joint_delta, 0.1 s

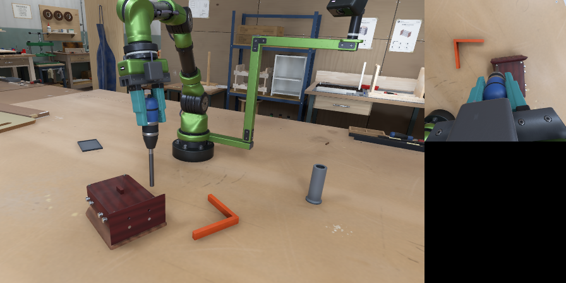R joints -3 22 14 75 -22 92 -83, 453 144 279, 8 21 -97, 94 -34 0, 35. Camera 928 512 450, -85 -39 -35, -44 90 5

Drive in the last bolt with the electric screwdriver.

R500500500507504491503491
